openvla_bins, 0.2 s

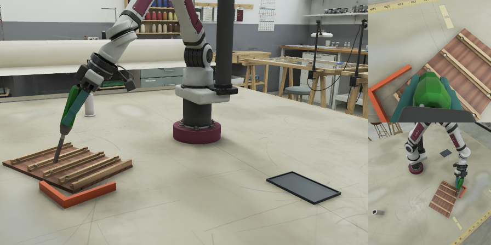R -284 -11 867, -56 81 16, -10 -26 96, 29. Camera 379, 0 -97 -26

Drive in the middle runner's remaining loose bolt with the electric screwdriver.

127 129 128 128 128 128 0
